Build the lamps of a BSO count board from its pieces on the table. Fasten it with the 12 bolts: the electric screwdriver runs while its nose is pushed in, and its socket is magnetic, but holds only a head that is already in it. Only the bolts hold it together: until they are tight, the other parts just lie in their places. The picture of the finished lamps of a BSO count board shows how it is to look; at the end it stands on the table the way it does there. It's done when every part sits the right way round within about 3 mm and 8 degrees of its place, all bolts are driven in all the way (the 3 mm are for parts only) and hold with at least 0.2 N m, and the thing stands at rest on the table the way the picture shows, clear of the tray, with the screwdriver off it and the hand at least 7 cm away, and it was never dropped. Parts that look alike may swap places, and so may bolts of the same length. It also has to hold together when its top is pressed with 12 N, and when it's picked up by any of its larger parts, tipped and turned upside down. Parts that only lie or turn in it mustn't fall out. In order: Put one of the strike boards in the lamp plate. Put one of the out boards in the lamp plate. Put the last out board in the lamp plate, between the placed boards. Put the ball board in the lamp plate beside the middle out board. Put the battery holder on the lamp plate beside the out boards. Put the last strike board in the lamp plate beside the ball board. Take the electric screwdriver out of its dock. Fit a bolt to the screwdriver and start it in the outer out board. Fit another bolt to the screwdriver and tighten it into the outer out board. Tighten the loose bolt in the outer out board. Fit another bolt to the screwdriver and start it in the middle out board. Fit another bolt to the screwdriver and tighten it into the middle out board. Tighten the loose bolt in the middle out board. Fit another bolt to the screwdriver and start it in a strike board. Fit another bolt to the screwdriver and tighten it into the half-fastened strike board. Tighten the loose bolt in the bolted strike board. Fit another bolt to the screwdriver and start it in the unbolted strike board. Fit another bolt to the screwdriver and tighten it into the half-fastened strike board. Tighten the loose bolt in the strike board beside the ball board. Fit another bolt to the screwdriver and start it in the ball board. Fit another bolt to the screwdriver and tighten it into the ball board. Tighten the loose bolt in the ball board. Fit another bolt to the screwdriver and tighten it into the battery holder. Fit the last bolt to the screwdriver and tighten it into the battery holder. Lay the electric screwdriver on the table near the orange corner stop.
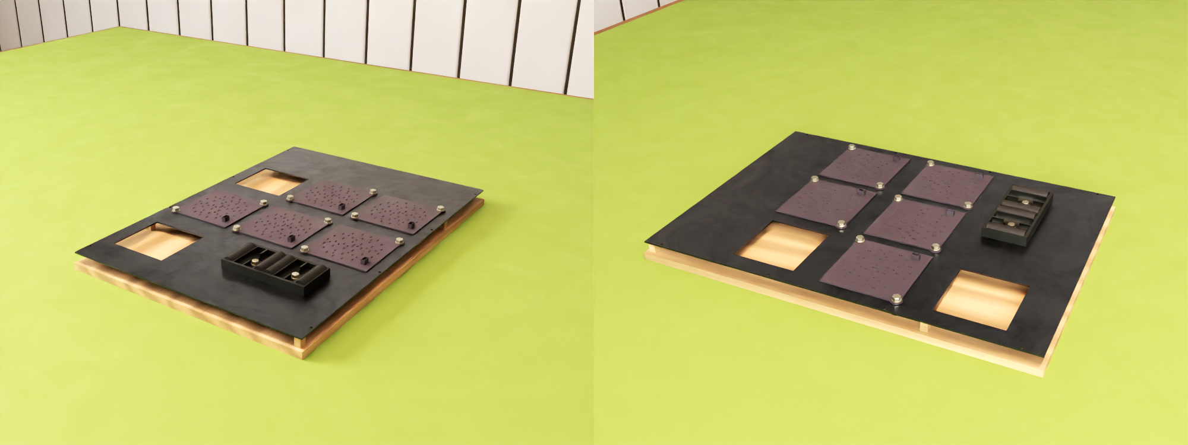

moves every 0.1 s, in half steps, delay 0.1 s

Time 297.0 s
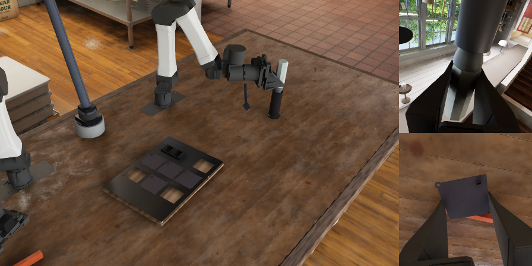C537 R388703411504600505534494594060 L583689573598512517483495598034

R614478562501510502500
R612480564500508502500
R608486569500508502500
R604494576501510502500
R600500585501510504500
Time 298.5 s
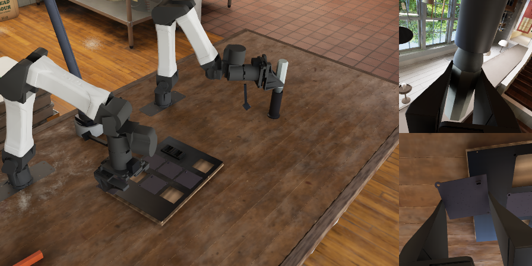C537 R447703466497600506552496585060 L583689573598512517483495598034

R562518596500508500500
R546528578500508502500
R527538556501506504500
R512540534501504504500
R508532518
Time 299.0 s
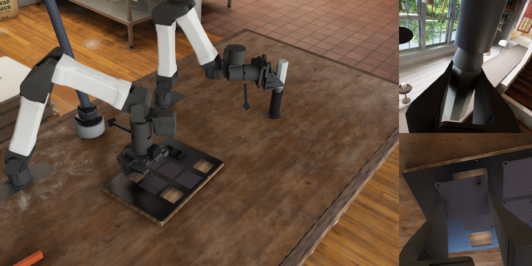C537 R456708482495600506557498582060 L583689573598512517483495598034

R504524509
R497518503501502502500
hold
hold
hold
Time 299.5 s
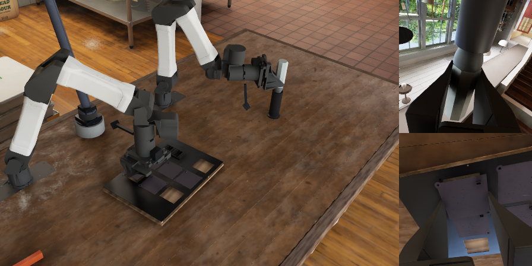C537 R457710483496600506557497582060 L583689573598512517483495598034

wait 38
R498510501
R498512500500502502500
R496520499
R494526499
R494528500501504504500
R496524499
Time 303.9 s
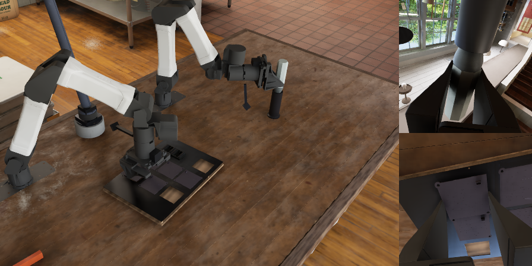C537 R456713483496600506558497581060 L583689573598512517483495598034

R498520500
R496516499
hold
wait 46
R498512500500500502515 L507484498497500495500
R500506500500500500508 L514450495494500484500
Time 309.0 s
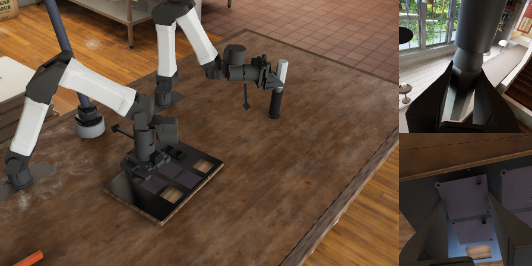C537 R457714483496600506558497581060 L583689573598512517483495598034

R499500496498500500500 L517420492490500475500
R501496494499500498500 L518408492488500474500
R503486495499498496500 L518398494
R504472493501496494500 L517378492
R504454491504492493500 L518356492
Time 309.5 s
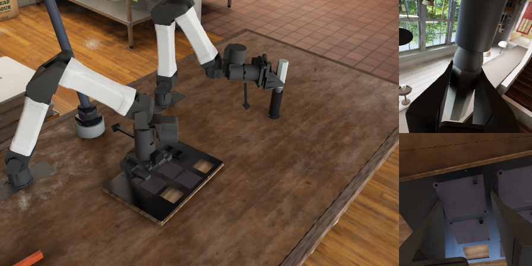C537 R457713484497600507557496582068 L582688573598513517483494598034

R506434493507488487500 L520334495488498468500
R509422498509482482500 L520322493
R507418504512478478500 L516314496
R507420506512472476503 L508314494489502470500
R506424508514470477500 L501320488488506472500
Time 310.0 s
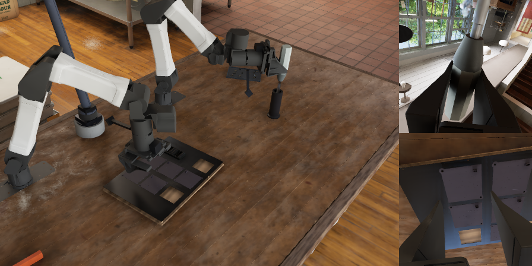C537 R457701483504599513547487587069 L583671573598512517483494598034

R506426510515466475495 L489334477488514472500
R505428512513466472500 L472368470490522475500
R505428514512464470500 L457398460489532477500
R503428513512466468500 L444412451489540477500
R503428511512466468500 L434422444489546477500
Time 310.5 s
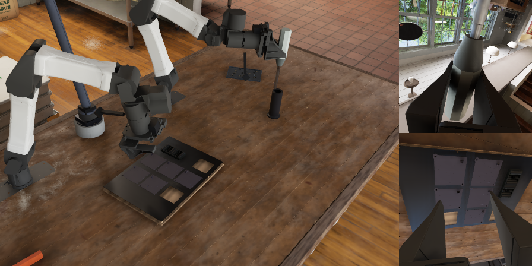C537 R458688486516596525521472594066 L577658568599513504497496600034

R503430513510466468500 L428430442489548479500
R505432512508464467500 L427436440490550481500
R505434512506466467500 L427438440491550479500
R505434512506466467500 L427438440489550479500
R507436512505466464500 L429436440489550479500
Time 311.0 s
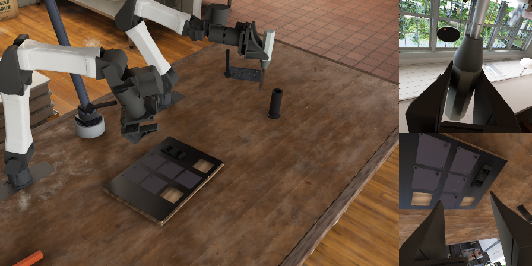C537 R459676488529589536490465593066 L562658556594515469531499595034

R510438511506466462500 L430438441489550479500
R508438510504468462500 L430440441489550479500
R508440510504468462500 L426442442489550479500
R508440510502468459500 L424444441489550479500
R508442510502468459500 L422444441489550479500
